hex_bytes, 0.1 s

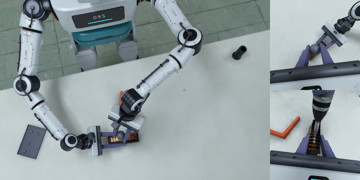R -57 1249 120, 82 56 10, 12 0 -99, 38. L -55 1100 117, -20 90 -40, -90 0 44, 35. Base. Camera 1278, 1 96 28, 100 -1 0

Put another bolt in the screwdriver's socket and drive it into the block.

800800800800800800C6B800800800800800800CC3800800800
